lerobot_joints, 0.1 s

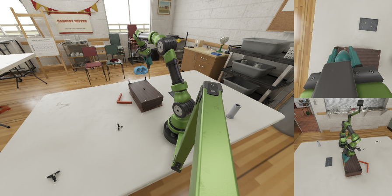R joints 33 30 -3 62 -56 103 48, 354 -367 289, -22 -38 -90, -90 43 3, 39. Camera 16 421 561, 33 -73 -60, -91 -41 0
{"j1.pos": 33.4, "j2.pos": 30.4, "j3.pos": -3.4, "j4.pos": 61.7, "j5.pos": -55.9, "j6.pos": 102.9, "j7.pos": 48.3, "grip.pos": 41}

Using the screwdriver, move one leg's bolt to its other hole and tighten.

{"j1.pos": 35.0, "j2.pos": 36.3, "j3.pos": -3.8, "j4.pos": 53.2, "j5.pos": -54.0, "j6.pos": 106.3, "j7.pos": 48.0, "grip.pos": 30}
